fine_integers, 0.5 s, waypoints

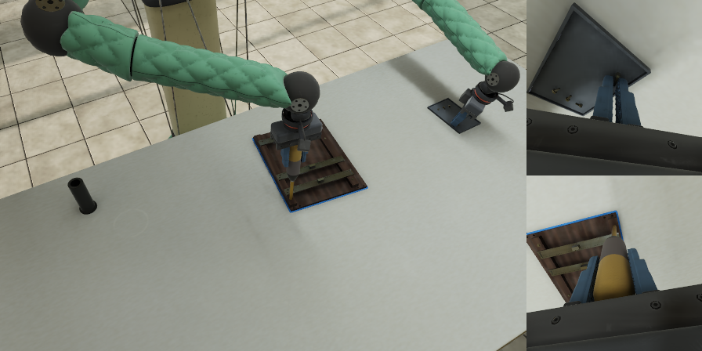R 828 -59 185, -1 0 -100, -14 -99 0, 35. L 808 578 18, -27 -16 -95, 49 -87 1, 6. Base. Camera 1433 -460 966, -58 30 -76, 47 88 -1
82827,-5854,18546,31308,-2127,-157,3490,80753,57830,1751,29211,7675,-4632,577,0,0,0

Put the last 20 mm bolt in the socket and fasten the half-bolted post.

82758,-5886,18095,31352,-2119,-84,2531,80741,57870,1632,29275,7699,-4573,278,2,-3,3
